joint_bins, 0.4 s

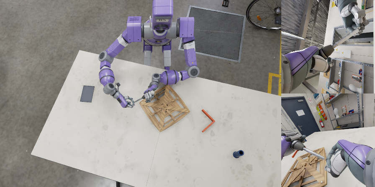R joints 60 50 -23 89 102 -56 12, 560 -196 117, -14 80 -58, 98 17 0, 0, tips 18 40 106, 20 53 108, 7 45 65, -10 43 58. L joints 82 16 -80 102 -56 -65 44, 602 -70 215, 97 21 -11, -22 69 -69, 0, tips 35 -64 102, 20 -39 67, 6 -38 66, -10 -35 60. Torso joints 357. Base. Camera 1170 -88 1689, -40 -4 -92, -1 100 -3

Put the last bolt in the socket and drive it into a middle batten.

126 128 129 124 130 127 123 0 128 128 128 128 128 128 128 128 128 128 128 128 128 128 128 128 128 128 128 0 128 128 128 129 128 129 128 128 128 128 128 128 128 128 128 128
